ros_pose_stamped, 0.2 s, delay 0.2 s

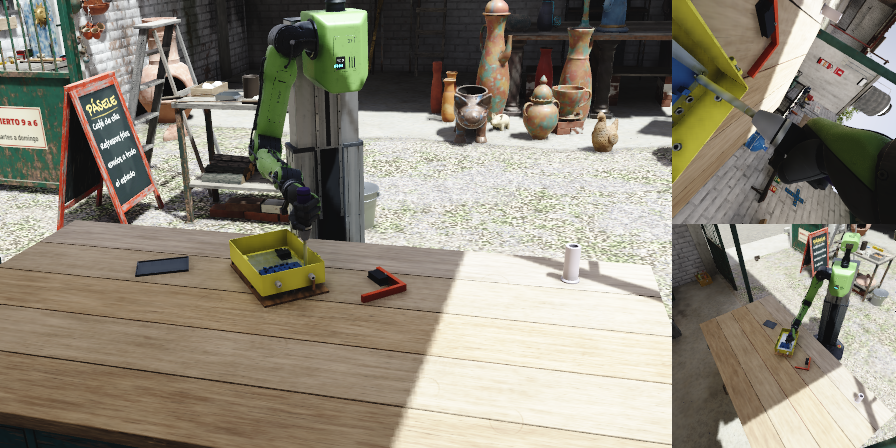R 613 -327 963, 75 -65 -10, 64 76 -10, 0, tips 36 63 103, 20 35 71, 5 34 70, -9 30 66. Base. Camera 2177 -756 1590, -88 30 -37, 34 94 -3
pose: {position: {x: 0.6132, y: -0.3269, z: 0.9629}, orientation: {x: 0.223, y: 0.708, z: -0.263, w: 0.616}}
gripper: {position: 0.0000}
thumb: {thumb_x: 0.0359, thumb_y: 0.0628, thumb_z: 0.1032}
index: {index_x: 0.0197, index_y: 0.0353, index_z: 0.0709}
middle: {middle_x: 0.0051, middle_y: 0.0342, middle_z: 0.0700}
ring: {ring_x: -0.0090, ring_y: 0.0304, ring_z: 0.0657}
base: {forward: 0.0000, left: 0.0000, turn_left: 0.000}

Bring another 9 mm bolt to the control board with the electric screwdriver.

pose: {position: {x: 0.6117, y: -0.3261, z: 0.9617}, orientation: {x: 0.225, y: 0.709, z: -0.263, w: 0.614}}
thumb: {thumb_x: 0.0346, thumb_y: 0.0654, thumb_z: 0.1019}
index: {index_x: 0.0215, index_y: 0.0462, index_z: 0.0568}
middle: {middle_x: 0.0057, middle_y: 0.0432, middle_z: 0.0590}
ring: {ring_x: -0.0099, ring_y: 0.0410, ring_z: 0.0529}
